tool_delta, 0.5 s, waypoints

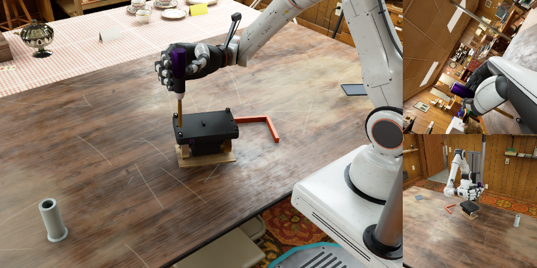R -58 448 873, -17 -14 -98, -99 -1 17, 27, tips 21 38 177, 30 87 178, 6 86 178, -18 85 172, -39 83 155. Camera 766, 0 60 80, 100 0 0

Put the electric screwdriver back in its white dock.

R507513518505499499485t502537488i498477491m500489496r500496499l500500500
